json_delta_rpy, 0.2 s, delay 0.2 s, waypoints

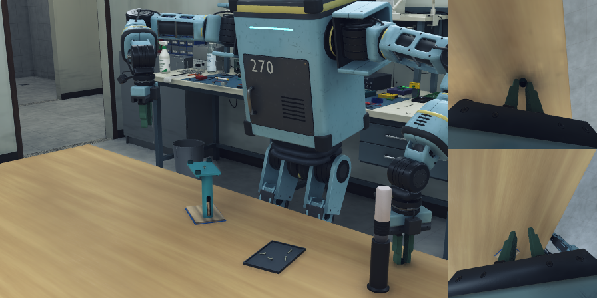R 366 -289 231, 0 0 -100, -86 -50 0, 24. L 264 557 16, 0 0 -100, -87 49 0, 15. Base. Camera 1469 1200 650, -67 -69 -27, -72 70 -1

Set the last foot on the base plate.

{"right": {"position": {"x": 0.3, "y": 0.8, "z": 0.1}, "rotation": {"roll": 0.3, "pitch": -0.3, "yaw": 0.7}}, "left": {"position": {"x": 0.5, "y": -0.1, "z": 15.4}, "rotation": {"roll": -0.2, "pitch": -0.2, "yaw": -0.2}, "grip": 0.00}, "base": {"forward": -0.3, "left": 0.4, "turn_left": 0.0}}
